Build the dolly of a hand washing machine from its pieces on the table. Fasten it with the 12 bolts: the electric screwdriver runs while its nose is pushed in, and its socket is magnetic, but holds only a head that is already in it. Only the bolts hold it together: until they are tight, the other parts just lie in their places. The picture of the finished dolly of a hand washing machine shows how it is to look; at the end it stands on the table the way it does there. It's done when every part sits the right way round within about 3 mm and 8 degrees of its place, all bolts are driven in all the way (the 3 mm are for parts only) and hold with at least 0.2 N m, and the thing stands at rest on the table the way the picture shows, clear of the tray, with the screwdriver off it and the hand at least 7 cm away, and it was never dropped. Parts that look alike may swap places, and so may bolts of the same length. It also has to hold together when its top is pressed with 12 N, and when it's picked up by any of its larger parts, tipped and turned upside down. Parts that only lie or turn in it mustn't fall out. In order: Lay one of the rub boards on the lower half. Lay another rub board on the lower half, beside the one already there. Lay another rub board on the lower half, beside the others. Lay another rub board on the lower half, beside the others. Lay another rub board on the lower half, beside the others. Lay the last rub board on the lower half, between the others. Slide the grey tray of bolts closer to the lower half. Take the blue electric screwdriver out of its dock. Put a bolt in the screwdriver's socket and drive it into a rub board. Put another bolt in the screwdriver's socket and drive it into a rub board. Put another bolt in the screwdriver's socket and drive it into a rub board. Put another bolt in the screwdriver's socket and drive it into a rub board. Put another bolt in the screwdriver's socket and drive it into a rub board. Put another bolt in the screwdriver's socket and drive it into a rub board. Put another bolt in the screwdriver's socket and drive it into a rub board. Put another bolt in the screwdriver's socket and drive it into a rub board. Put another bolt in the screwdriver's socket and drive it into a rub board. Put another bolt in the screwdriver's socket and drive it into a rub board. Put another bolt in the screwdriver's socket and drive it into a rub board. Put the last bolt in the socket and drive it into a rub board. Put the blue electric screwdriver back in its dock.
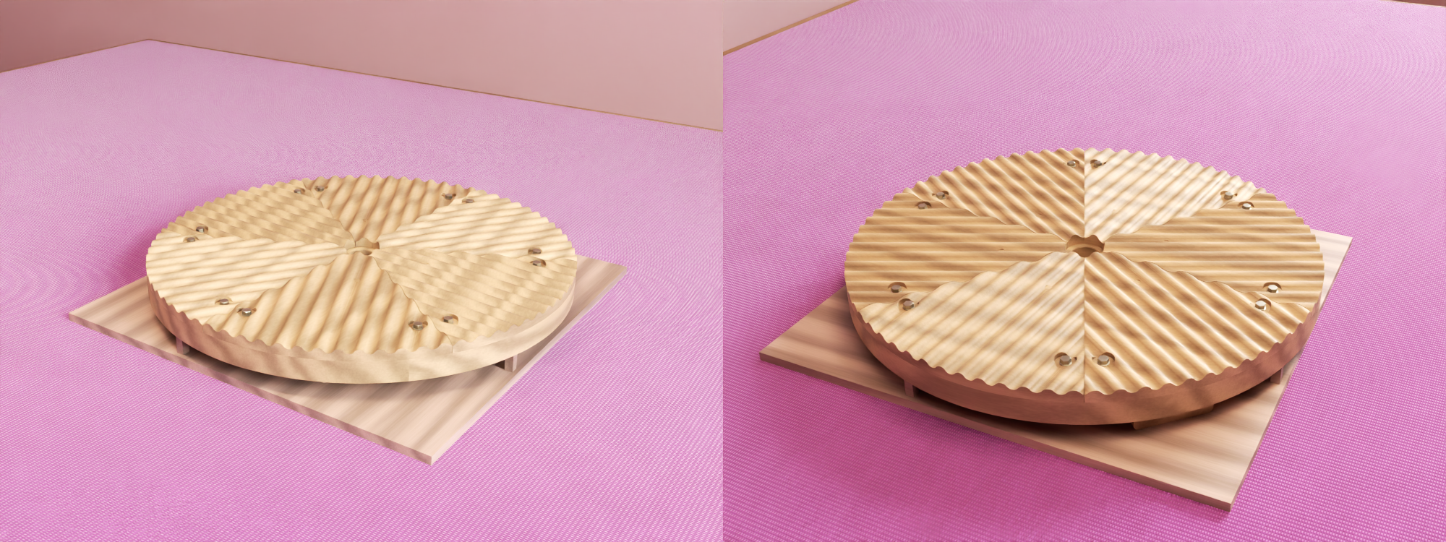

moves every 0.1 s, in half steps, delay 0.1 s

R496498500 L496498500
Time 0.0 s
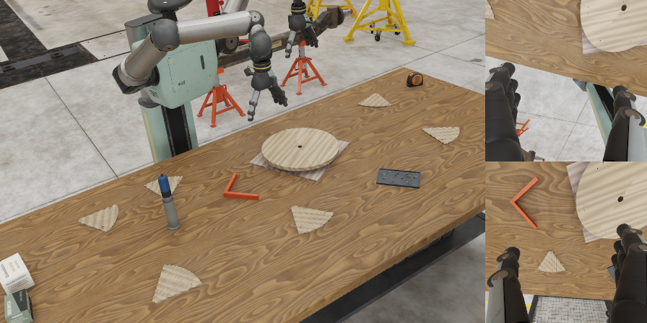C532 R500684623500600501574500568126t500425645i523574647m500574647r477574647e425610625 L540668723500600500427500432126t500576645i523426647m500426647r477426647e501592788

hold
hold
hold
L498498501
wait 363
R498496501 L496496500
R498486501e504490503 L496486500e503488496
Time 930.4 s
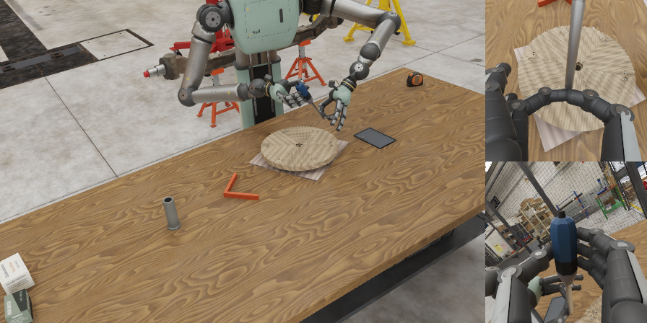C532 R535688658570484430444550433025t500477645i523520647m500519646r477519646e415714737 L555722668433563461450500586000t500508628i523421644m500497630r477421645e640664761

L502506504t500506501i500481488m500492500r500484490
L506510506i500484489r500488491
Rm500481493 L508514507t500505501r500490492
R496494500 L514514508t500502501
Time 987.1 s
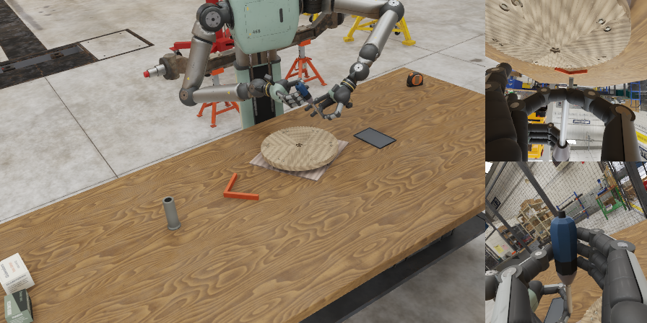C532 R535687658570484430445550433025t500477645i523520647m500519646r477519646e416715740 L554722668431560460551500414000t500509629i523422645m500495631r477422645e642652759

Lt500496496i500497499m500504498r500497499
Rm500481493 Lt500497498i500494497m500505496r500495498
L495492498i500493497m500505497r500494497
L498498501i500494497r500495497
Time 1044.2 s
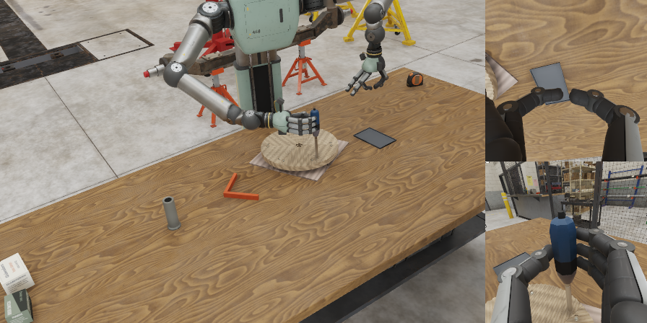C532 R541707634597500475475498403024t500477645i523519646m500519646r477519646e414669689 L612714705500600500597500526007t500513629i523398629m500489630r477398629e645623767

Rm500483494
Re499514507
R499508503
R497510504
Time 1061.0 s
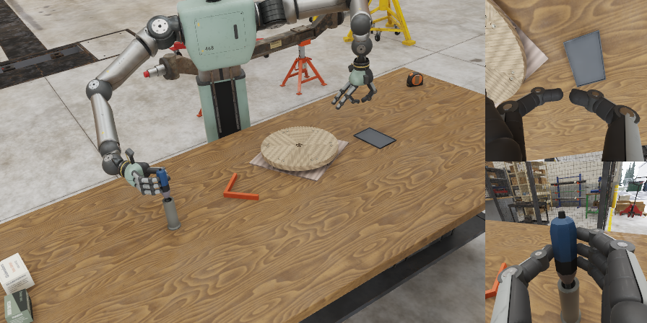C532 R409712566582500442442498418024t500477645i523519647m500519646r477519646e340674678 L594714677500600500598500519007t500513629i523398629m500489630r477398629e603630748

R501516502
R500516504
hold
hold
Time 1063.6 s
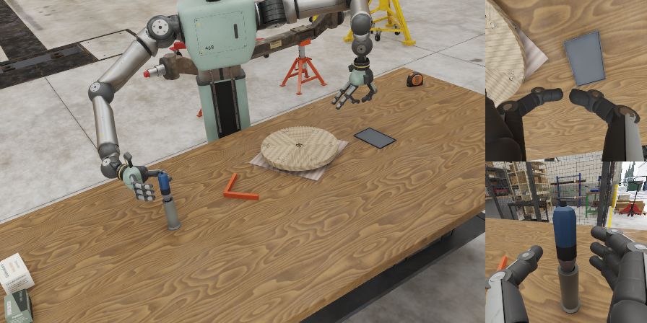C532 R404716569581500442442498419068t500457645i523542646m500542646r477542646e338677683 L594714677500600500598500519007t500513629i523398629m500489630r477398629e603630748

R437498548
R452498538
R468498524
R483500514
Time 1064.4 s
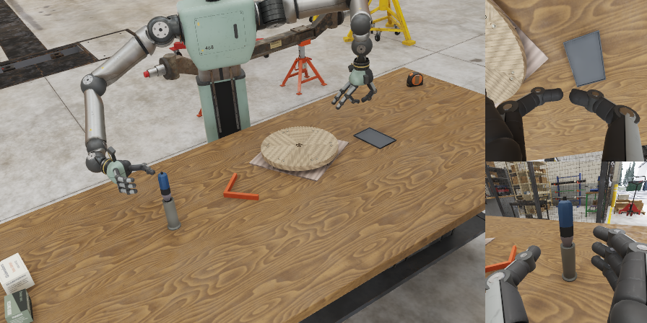C532 R389716580582500442442498418071t500455645i523544646m500543646r477543646e330673692 L594714677500600500598500519007t500513629i523398629m500489630r477398629e603630748

hold
hold
hold
hold
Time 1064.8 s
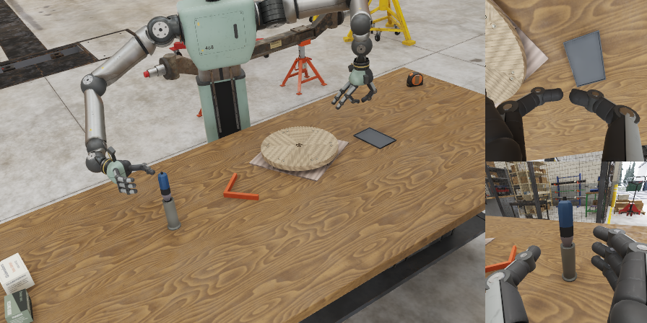C532 R389716580582500442442498418071t500455645i523544646m500543646r477543646e330673692 L594714677500600500598500519007t500513629i523398629m500489630r477398629e603630748

hold
hold
hold
hold
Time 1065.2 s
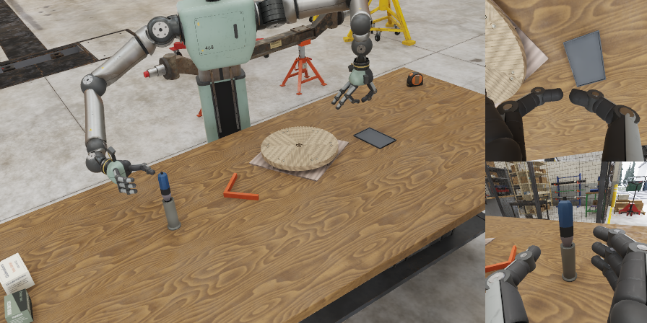C532 R389716580582500442442498418071t500455645i523544646m500543646r477543646e330673692 L594714677500600500598500519007t500513629i523398629m500489630r477398629e603630748

done
